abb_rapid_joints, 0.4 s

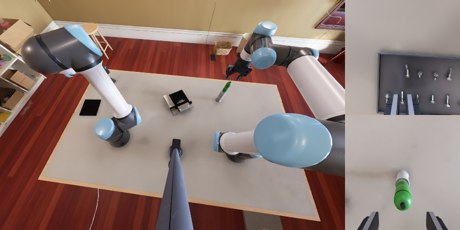R joints -4 -11 111 99 90 -4, 474 -317 275, 0 0 -100, 0 -100 0, 58. L joints -42 22 110 132 90 -151, 560 686 54, 0 0 -100, -94 34 0, 8. Camera -100 7 842, 42 5 -91, 12 -99 0
T_ROB_R: MoveAbsJ [-4.3,-10.9,110.5,99.5,90.1,-4.2], vmax, fine, tool0;
T_ROB_R: g_MoveTo 58.3;
T_ROB_L: MoveAbsJ [-41.7,22.0,110.1,131.9,89.8,-151.3], vmax, fine, tool0;
T_ROB_L: g_MoveTo 8.2;

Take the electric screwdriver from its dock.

T_ROB_R: MoveAbsJ [-4.4,-9.1,116.5,107.4,90.1,-4.3], vmax, fine, tool0;
T_ROB_L: g_MoveTo 9.1;
